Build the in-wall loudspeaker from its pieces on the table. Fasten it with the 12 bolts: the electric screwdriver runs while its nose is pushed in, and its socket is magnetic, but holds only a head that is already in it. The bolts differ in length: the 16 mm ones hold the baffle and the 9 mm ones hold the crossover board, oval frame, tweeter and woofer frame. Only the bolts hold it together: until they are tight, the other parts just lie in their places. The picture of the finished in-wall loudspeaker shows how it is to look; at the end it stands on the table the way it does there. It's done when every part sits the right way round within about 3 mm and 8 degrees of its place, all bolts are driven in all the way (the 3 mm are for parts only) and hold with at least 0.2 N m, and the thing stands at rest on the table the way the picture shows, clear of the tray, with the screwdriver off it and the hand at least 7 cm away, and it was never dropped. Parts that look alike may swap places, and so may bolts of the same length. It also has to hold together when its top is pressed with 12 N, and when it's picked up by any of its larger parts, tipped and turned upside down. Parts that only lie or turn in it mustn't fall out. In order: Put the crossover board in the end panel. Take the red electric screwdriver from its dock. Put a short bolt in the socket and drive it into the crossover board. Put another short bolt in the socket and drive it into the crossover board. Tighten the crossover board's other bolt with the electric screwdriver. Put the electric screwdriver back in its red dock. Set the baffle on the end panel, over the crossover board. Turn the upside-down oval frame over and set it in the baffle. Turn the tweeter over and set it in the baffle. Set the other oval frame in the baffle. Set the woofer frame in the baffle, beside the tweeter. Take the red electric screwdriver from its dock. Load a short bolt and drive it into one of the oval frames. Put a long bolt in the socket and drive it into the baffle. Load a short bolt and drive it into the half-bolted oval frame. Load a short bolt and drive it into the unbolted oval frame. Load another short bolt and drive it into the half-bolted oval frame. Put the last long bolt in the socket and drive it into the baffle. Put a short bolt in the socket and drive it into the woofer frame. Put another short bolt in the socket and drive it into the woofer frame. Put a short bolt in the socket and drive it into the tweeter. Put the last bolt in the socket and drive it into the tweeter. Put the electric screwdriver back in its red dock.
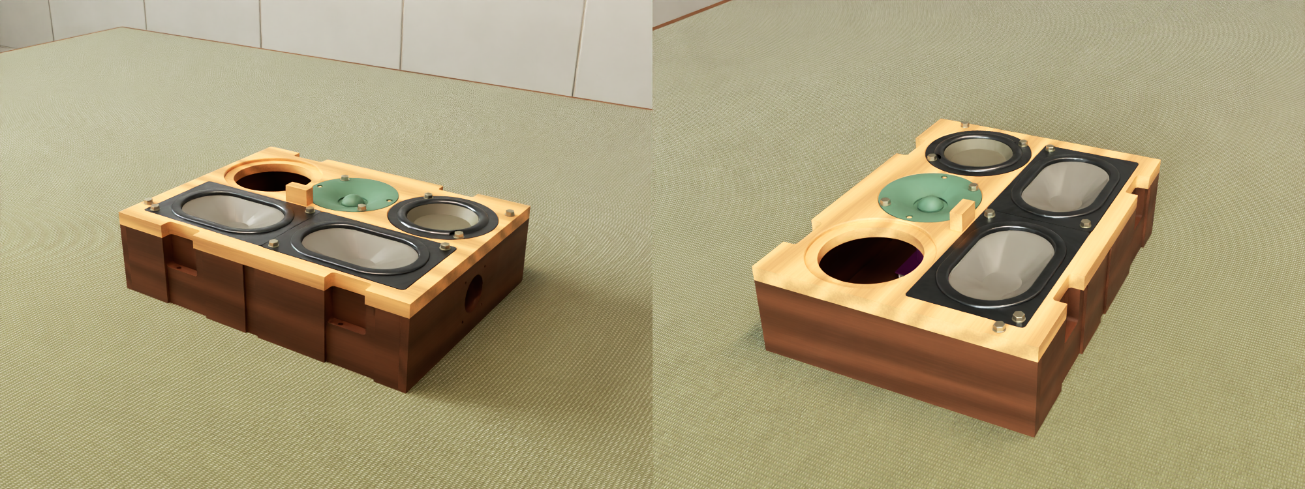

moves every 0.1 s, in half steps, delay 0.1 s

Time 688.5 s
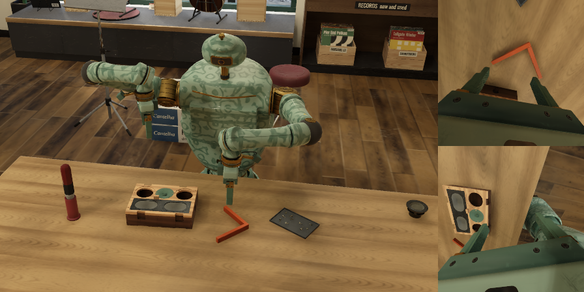C530 R435716647503600501473500596100e380675690 L515745585499600499495499400088e581697614

L608500508
L609500511501498498500
L608502513
L607502510501498498500
L605502509
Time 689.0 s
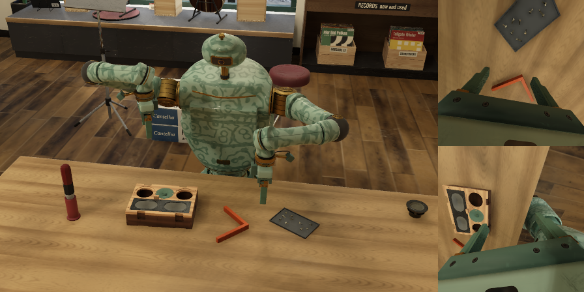C530 R435716647503600501473500596100e380674690 L543745587499600499496499400088e606698622

L605502509501498498500
L605502506
L604502504500498500500
L604502504500498500500
L605502505
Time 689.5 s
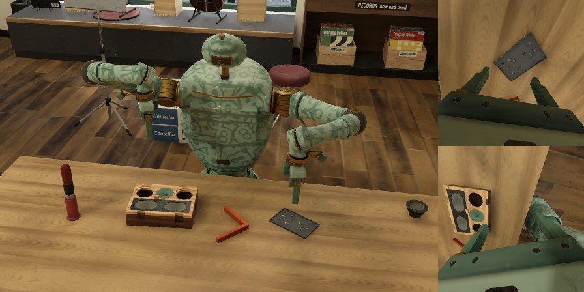C530 R435716647503600501473500596100e380674690 L570746588499600499498499400088e624699636

L605502505501498498500
L605500505
L604498504499498497500
L605496505
L605498506
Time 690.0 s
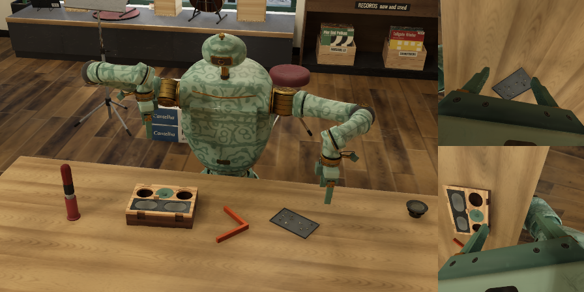C530 R435716647503600501473500596100e380674690 L600746589500600499499499400088e637700653

L605498506500498500500
L604500508
L603502510
L602504507499498497500
L603504506499496497500
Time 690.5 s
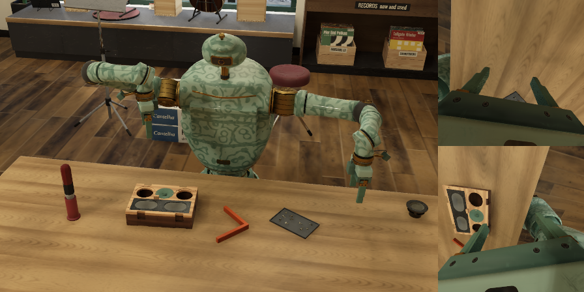C530 R435716647503600501473500596100e380674690 L624747591499600499500499400088e641702661

L605502505
L607500506
L605500505
L605502505499498497500
L605504505
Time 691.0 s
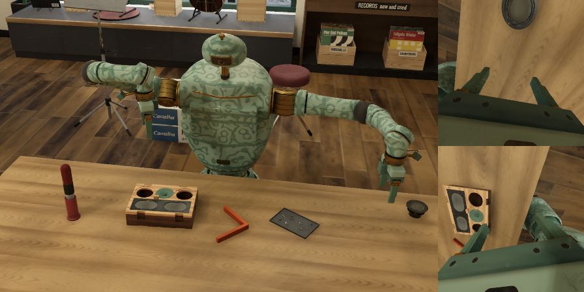C530 R435716647503600501473500596100e380674690 L652747592499600499502499400088e642702664

L603506506499498497500
L592506505
L574506504499498497500
L548508502
L525510499
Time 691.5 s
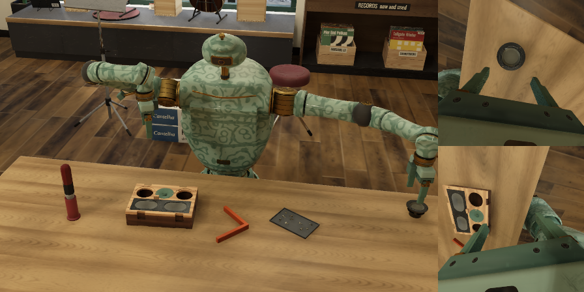C530 R435716647503600501473500596100e380674690 L678749594500600499504499400088e638701655

L510508498
L501504498
hold
L500500500
hold
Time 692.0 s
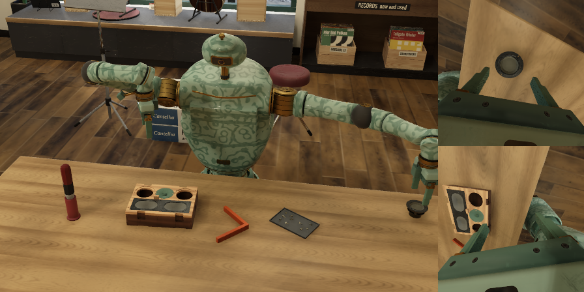C530 R435716647503600501473500596100e380674690 L680751594500600499504499400088e637702654

hold
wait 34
L499500502
L501508503
L502520505500498500500
L504536506
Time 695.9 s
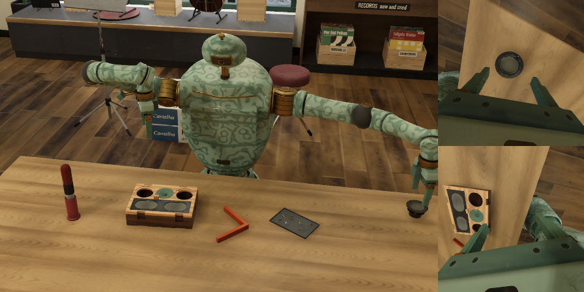C530 R435716647503600501473500596100e380674690 L680752594501600499504499400088e638702654

L504548506499496502500
L502544505
L500532504
L499518502
L499510502
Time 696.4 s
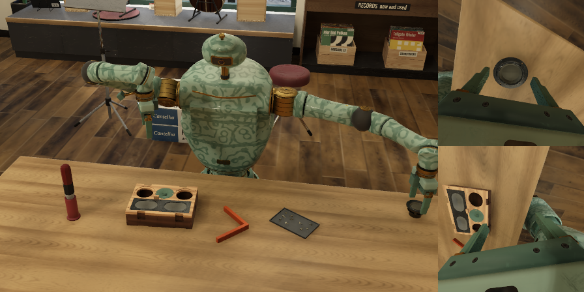C530 R435716647503600501473500596100e380674690 L680762595500600499506499400088e638705655

hold
hold
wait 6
L500500500
hold
hold
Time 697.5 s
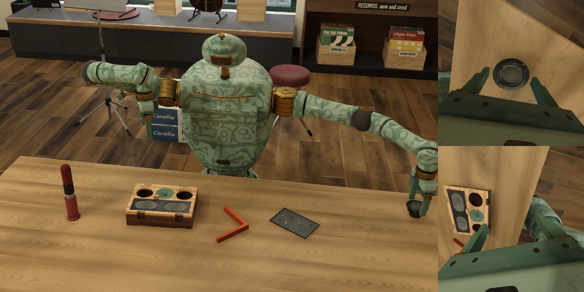C530 R435716647503600501473500596100e380674690 L680764595500600498506498400088e638706655

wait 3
L499498502500500500460
L499498502500500500460
L502498501500500500460
L500498500500500500490
L500500500500500500490
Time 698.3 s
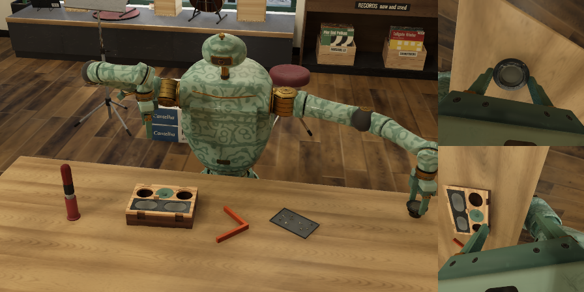C530 R435716647503600501473500596100e380674690 L680763595500600499506499400074e638706655

L500500500500500500490
hold
hold
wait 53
L499498502
R499498502 L499492502
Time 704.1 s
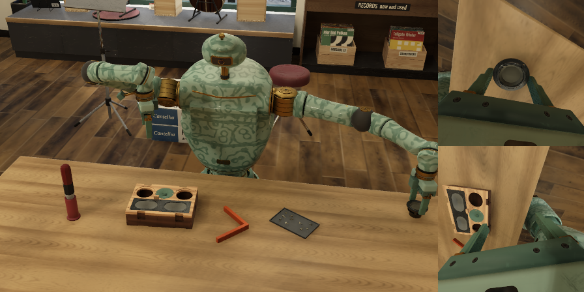C530 R435716647503600501473500596100e380674690 L680763595500600499506499400074e638706655

R499496502e499506497 L499482502
R499492502 L494464504
R503490499499500497500 L484452505500502500500
R509486496497502492500 L461448505500504500500
R514486491498504483500 L438452506500504500500
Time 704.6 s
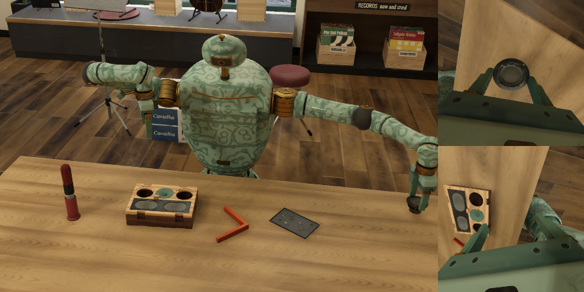C530 R435714646504600500473501596100e380675689 L678756595500600499505499400074e640704660

R523484482497506471500 L419454505500506500500
R532486476495508461500 L407454506500506500500
R541486469494510454500 L403454504501506503500
R547488466495512448500 L403454504501506503500
R549486462495512444500 L402454503501508503500
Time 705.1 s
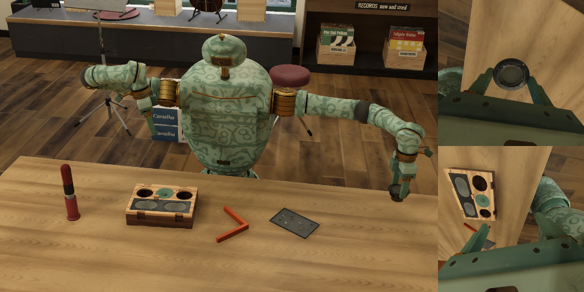C530 R442711641530595496480510598100e378680689 L658746596501600498501498400074e643703668

R549482462496512442500 L401456505500508500500
R549478462497510440500 L402456506499508502500
R548478464497510440500 L405458505501506503500
R546478463499510441500 L403458504501506503500
R544478462499508441500 L402456503500508500500e490484472
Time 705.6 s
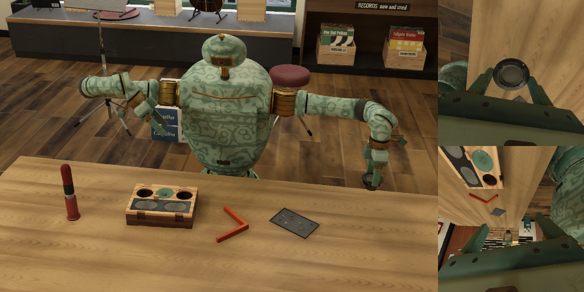C530 R457706630575566489499518598100e375692690 L631734598500600498494498400074e643702666

R544476462501506442500 L404454503500508500500
R541476465502506440500 L407452502502508501500
R541476465502506440500 L405456501501506503500
R540474462502504440500 L401456501501506503500e477468457
R539474464502502440500e511556465 L403456504500508500500
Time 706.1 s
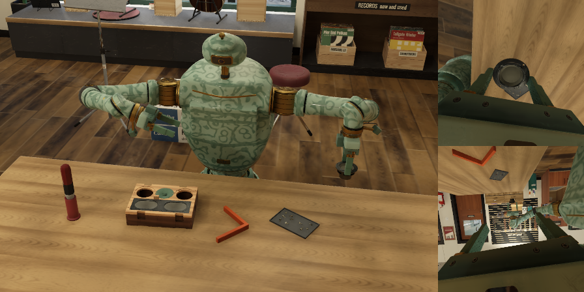C530 R467700621596526485511514598100e375700687 L609724598500600498488498401074e639698658

R538476466502502440500 L405452505500508500500e470454458
R535482462503502441500e522584453 L405458505502508501500
R533472467501500445500 L404450507499508502500e463452458
R531482471504498453500e534588452 L403458509499506502500e457454457
R530474477502500461500 L402450506499506502500
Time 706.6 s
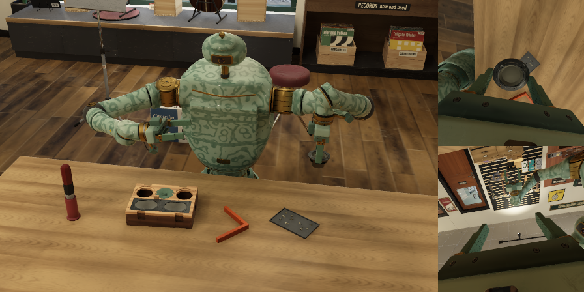C530 R477694612596476485517504599100e380716677 L585713599500600499482499402074e631689646

R528488485503500472500 L402458506500506500500
R525484490499500484500 L402454502499508502500
R523488498499500493500 L405456505499508502500
R521490499 L405456505499508502500e431452467
R514494498 L403454504500506500500
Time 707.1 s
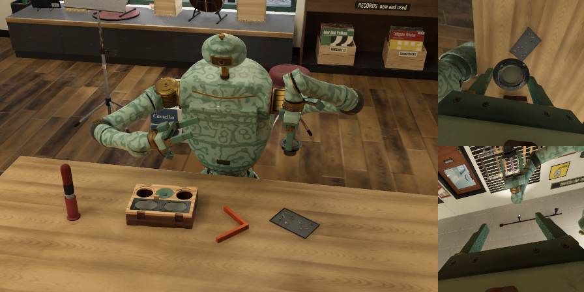C530 R484688608589457485517500599100e387727669 L560702601500600498476498403074e616678635

L403452504500506500500
R501496503 L403452504499508502500
R501498503 L405454505499508502500
L405454505499506502500
L405454505499506502500
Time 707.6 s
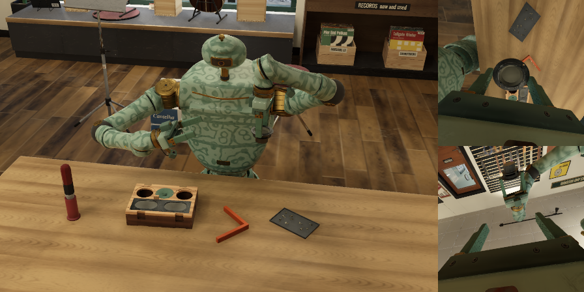C530 R486688607589456485517500599100e388728667 L535690602500600498470498405074e595666628

L404454503499508502500
L404454503499508502500
L404454503499508502500
L406454503497506501500
L412458504497506501500
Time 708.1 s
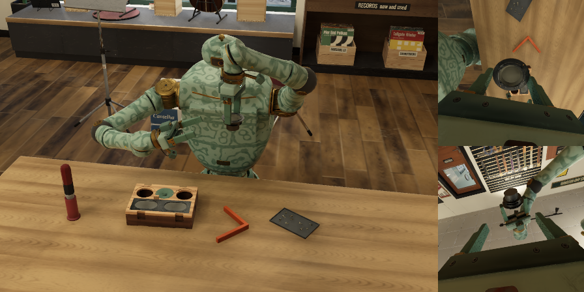C530 R485688607589456485517500599100e388728667 L510679602500600499464499407074e570656630

L423462505497506501500
L445472503
L466482501500502500500
L485492499
hold
